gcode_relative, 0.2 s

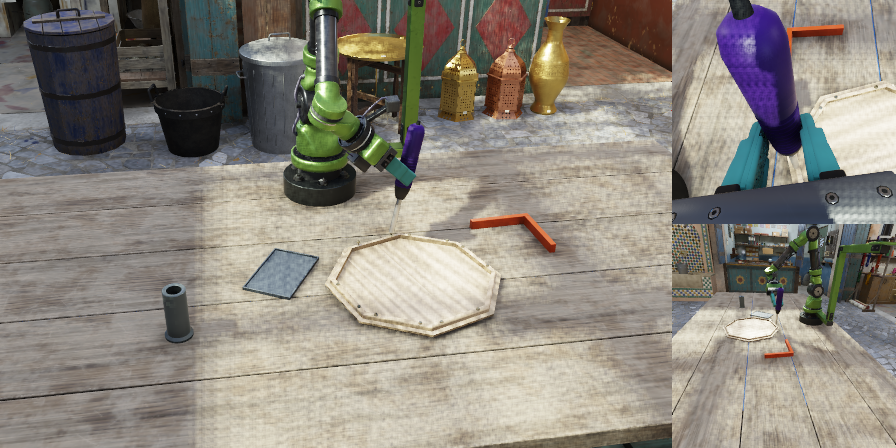R 254 128 917, -16 70 -69, 97 24 2, 33. Camera 1481 -205 1527, -86 14 -50, 16 99 1

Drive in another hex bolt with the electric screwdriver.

G91 G1 X4.8 Y-12.1 Z0.5 A5.7 B2.1 C0.1 S0.5
